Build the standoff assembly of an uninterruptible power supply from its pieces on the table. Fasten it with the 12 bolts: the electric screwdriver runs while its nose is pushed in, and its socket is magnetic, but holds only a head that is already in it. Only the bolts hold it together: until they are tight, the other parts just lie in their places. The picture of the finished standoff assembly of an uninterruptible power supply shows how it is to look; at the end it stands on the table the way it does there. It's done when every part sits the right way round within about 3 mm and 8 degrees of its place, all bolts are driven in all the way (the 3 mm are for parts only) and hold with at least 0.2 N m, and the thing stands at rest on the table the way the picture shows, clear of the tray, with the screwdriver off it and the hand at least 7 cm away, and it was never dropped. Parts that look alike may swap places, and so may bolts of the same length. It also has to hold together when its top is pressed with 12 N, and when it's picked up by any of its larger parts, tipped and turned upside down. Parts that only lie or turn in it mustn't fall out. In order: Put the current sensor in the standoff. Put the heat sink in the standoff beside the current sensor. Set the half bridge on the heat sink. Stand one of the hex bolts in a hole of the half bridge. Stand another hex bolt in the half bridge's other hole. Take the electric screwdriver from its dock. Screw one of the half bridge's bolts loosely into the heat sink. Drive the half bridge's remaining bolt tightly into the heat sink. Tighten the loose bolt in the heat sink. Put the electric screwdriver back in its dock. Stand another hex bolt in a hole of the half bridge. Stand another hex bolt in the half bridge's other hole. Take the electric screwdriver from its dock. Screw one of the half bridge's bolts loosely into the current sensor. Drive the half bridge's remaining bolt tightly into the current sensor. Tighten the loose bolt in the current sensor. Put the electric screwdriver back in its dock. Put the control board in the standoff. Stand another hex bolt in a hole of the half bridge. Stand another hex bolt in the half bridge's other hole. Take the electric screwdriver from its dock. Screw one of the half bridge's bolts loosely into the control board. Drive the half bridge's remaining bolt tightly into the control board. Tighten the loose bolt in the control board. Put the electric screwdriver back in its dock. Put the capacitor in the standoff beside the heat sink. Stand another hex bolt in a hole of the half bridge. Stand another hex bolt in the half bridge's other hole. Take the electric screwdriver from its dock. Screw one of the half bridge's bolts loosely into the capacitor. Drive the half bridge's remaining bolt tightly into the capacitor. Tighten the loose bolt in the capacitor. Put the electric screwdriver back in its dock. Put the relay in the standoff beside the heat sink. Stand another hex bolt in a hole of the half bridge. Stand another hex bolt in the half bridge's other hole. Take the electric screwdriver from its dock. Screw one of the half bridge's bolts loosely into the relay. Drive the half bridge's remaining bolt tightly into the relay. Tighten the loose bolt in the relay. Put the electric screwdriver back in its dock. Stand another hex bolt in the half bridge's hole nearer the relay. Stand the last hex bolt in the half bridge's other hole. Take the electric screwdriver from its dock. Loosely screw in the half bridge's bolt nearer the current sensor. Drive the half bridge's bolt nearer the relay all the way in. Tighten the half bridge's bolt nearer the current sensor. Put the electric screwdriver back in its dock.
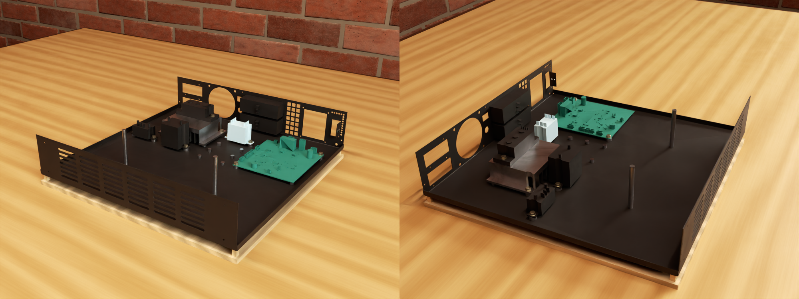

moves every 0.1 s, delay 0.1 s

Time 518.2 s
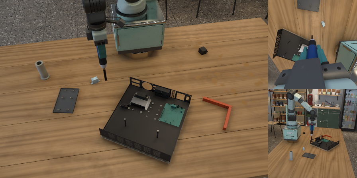C550 R468656432500600501469499595033e453548494

R548503483500474500500
R550503482500474499500
R549504482500475499500e506515464
R549505482500474500500
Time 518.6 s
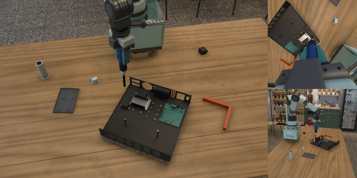C550 R490658424500600501435499576033e454552480

R545504484500476500500
R540504486500479499500e511516469
R529508490499485499500
R516511494499492500500
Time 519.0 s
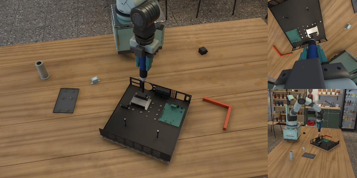C550 R510660417500600501412499547033e459560465

R507508498500496500500
hold
hold
hold
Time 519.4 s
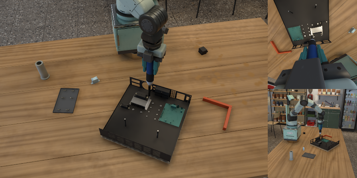C550 R514664415500600501408499539033e461563460

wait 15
R499500500
R499501500
R498502501
R498503502
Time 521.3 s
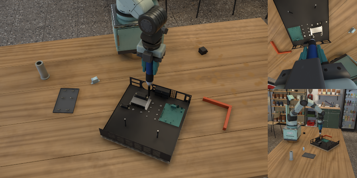C550 R514664415500600501408499540033e461563460

R498503502
R499503502
R499502502
R499502501
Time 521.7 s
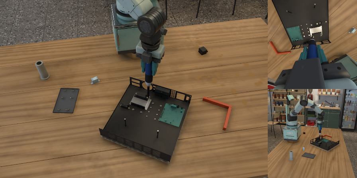C550 R513666416500600501408500540033e461563460

R498501500
R499501500
hold
R500500501
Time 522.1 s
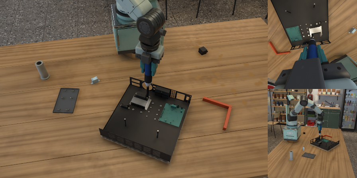C550 R513667416500600501408499540033e460563460

R499500501
R499500500
R500501500
hold
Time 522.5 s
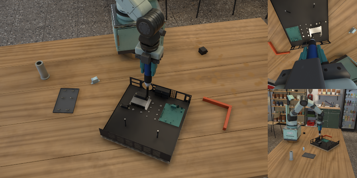C550 R512667417500600501408499540033e460563460

R500500500e497503498
R500500500
R500499500
hold
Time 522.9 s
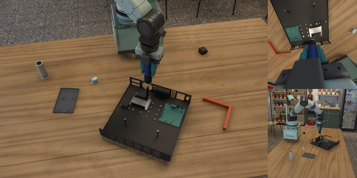C550 R512668417500600501408499540033e460564459

hold
hold
hold
hold
hold
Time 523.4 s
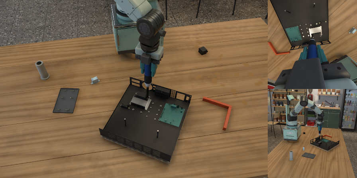C550 R512668417500600501408499540033e460564459

hold
R500500500
R500501500500499500500
R500501500500491500500
R500501500500481500500
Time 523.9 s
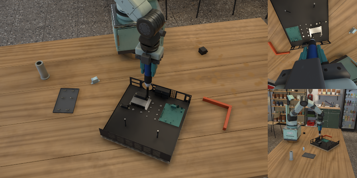C550 R513668417500600501408499540033e460564459

R499501500500473500500
R499501500500469500500
R499501500500465500500e487513495
R499501500500461500500
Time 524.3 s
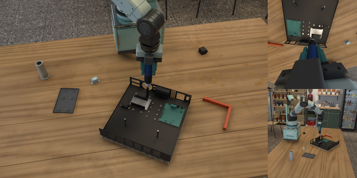C550 R512668417499600501400499503033e457567458

R500501500500458500500
R500501500500456500500e486517495
R499501500500455499500
R499501500500453499500
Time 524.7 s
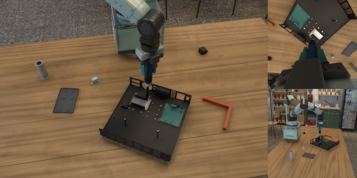C550 R512668417499600501417499444033e451573456

R500501500500451500500e488519494
R500501499500453500500
R500500499500469500500
R500500499500489500500
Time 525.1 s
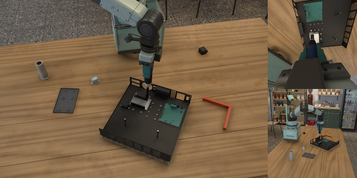C550 R512668416499600501476500403033e446581454

hold
R500500500499500500500
hold
hold
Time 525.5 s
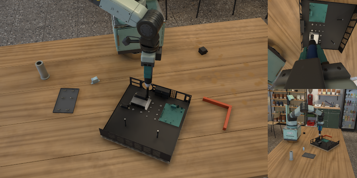C550 R512668416499600501485501401033e446582454

hold
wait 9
R500499500
R500497500
R500495499
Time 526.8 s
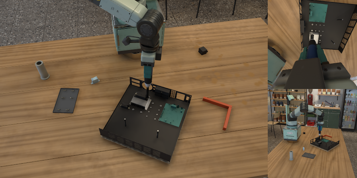C550 R512668416499600501485500401033e446582454

R500494499
R500494500
R500494500
R500494499
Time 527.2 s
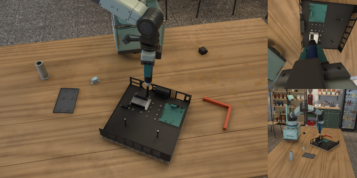C550 R512667416499600501485500401033e446581454

R501494499
R503494499
R503492499
R503490499500501500500
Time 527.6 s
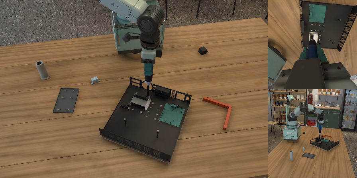C550 R513664416499600500485500401033e446579455

R504486499500503500500e502496501
R508485498500508500500
R515491495500519500500
R522498493500528500500
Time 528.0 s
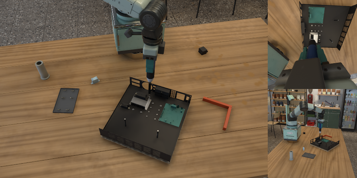C550 R515659415499600500479500402033e448577455

R526502493500533500500e527493488
R527504492499534500500
R527504493500533500500
R528504493500534500500e528496490
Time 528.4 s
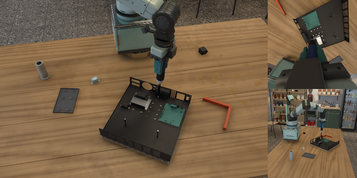C550 R525660412499600500437500422033e459574451

R528504492500534500500
R528504492499534500500
R528504492499534499500e528499492
R527504491500534499500
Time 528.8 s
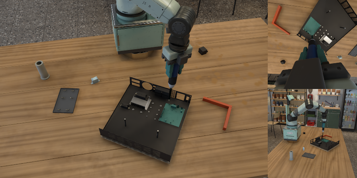C550 R538662409499600501407499463033e473572446

R526505492500533500500
R527504492500533500500
R524504493500529500500e524504494
R519506495500524500500
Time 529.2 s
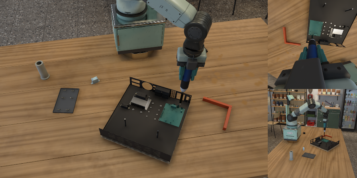C550 R550664405500600501401499514033e486573443

R513510497500516500500
R507510498499508500500
R503506499499503500500
R501501500500501500500
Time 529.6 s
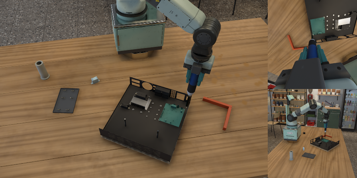C550 R556668404500600500408500539033e492575441

hold
hold
hold
hold
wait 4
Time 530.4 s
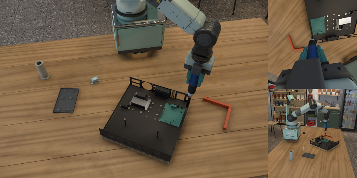C550 R556669404500600500408499540033e493575441

hold
hold
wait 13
R499500500
R499502501
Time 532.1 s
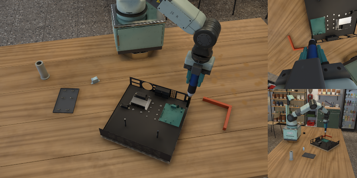C550 R556669404500600500408500540033e493575441

R498503502
R498503502
R497503502
R498504502
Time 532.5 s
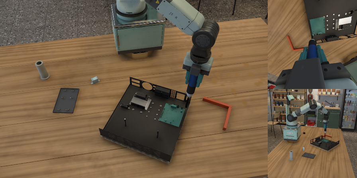C550 R555671404500600500408500540033e492575441

R498503502
R498502502
R498501501
hold
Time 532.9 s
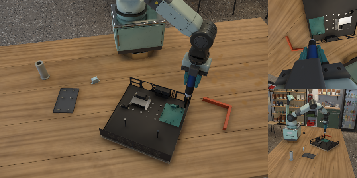C550 R554672405500600500408500540033e492576441

R499500500
R500501500
R500502500
R500502500
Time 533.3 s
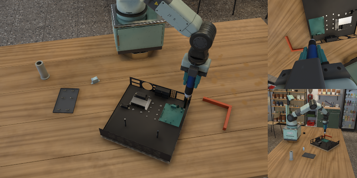C550 R554673405500600500408500540033e492576441

R500501500
R500499500
hold
hold
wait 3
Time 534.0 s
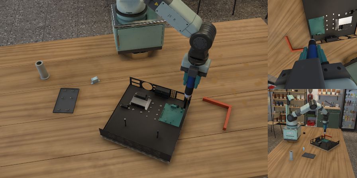C550 R554673405500600500408500540033e492576441

hold
hold
R500498500
R500497500
hold
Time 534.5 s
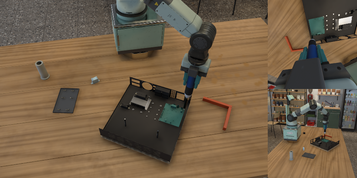C550 R554673405500600500408499540033e492576441

hold
hold
R501500500
hold
R500501501
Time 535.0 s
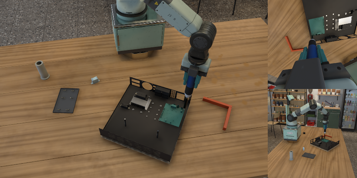C550 R554673405500600500408500540033e492576441

R500501501
R500501500
R500501500
R499501500
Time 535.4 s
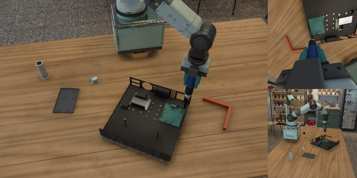C550 R554674405500600500408500540033e492576441

R500501500
R500502500
hold
R500501500
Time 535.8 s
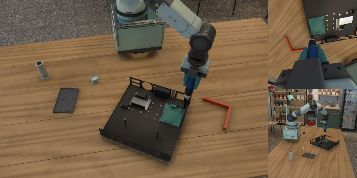C550 R554675405500600500408499540033e492576440

R500501499
R500501499
R500499500
hold
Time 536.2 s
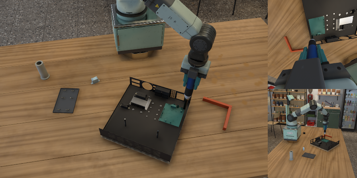C550 R554675405499600501408499540033e492577440

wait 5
R500500500
R500501500
R499502500
R498502500
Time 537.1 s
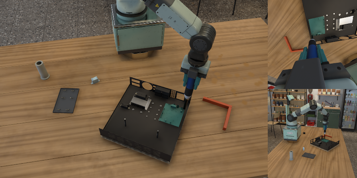C550 R554675405499600500408499540033e492577440

R498502501
R500502502
R501501502
R502501501
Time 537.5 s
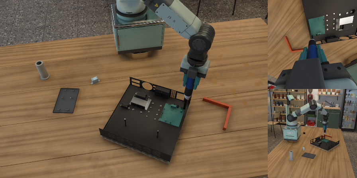C550 R554675406500600500408500540033e492576440

R502502500
R502502499
R501502498
R500502497
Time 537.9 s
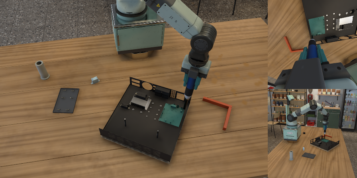C550 R554675405499600500408498540033e493577440

R499501497
R497501498
R497501500
R497501501
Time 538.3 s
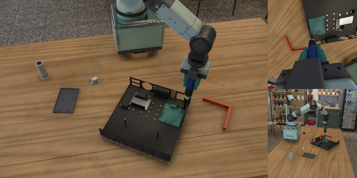C550 R554675405500600501408499540033e492577440

R498501502
R499501503
R500501502
R501501502
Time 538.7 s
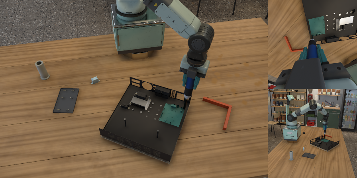C550 R554675406500600500408501540033e492576441

R501501500
R501501499
R500501498
hold
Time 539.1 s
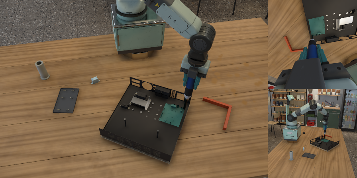C550 R554675405500600500408500540033e493576441

R500500500
R500500500
hold
hold
hold
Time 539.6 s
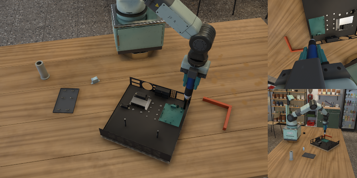C550 R554675405500600501408499540033e493576440

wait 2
R500501500
R500501499
R500502498
R499502498
R498501499
R497501500
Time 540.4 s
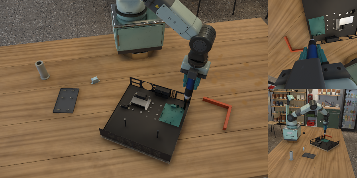C550 R554675405500600501408499540033e493577440

R497501501
R498501502
R499501503
R501501503
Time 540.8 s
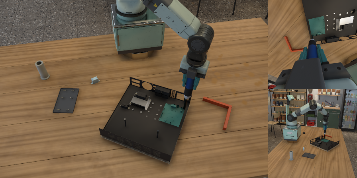C550 R553675405501600500408501540033e492576441

R502501502
R503501501
R503502499
R502502498
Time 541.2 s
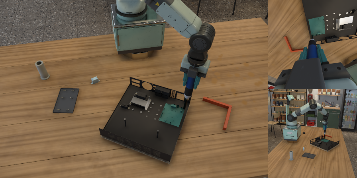C550 R554675406499600499408500540033e493575441

R501501497
R500501497
R498501498
R497501499
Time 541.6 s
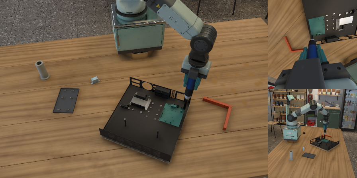C550 R554675405499600501408498540033e493577440

R497501500
hold
R501501501
hold
